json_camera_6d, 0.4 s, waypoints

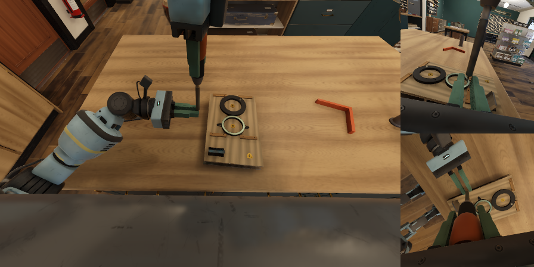R -5 -147 298, -1 51 86, 27 -83 49, 37. L -16 -69 431, 100 5 7, -1 86 -51, 12. Base. Camera 472, 0 -51 -86
{"right": {"position": [-0.005, -0.147, 0.298], "rotation": [-0.963, -0.235, 0.133, 0.270, -0.826, 0.495], "gripper": 0.037}, "left": {"position": [-0.016, -0.069, 0.431], "rotation": [0.089, -0.509, -0.856, -0.008, 0.859, -0.512], "gripper": 0.012}, "base": [0.000, 0.000, 0.000]}

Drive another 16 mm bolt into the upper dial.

{"right": {"position": [-0.005, -0.148, 0.297], "rotation": [-0.963, -0.235, 0.133, 0.270, -0.826, 0.494], "gripper": 0.000}, "left": {"position": [-0.013, -0.068, 0.431], "rotation": [0.090, -0.509, -0.856, -0.008, 0.859, -0.512], "gripper": 0.000}, "base": [0.000, 0.000, 0.000]}
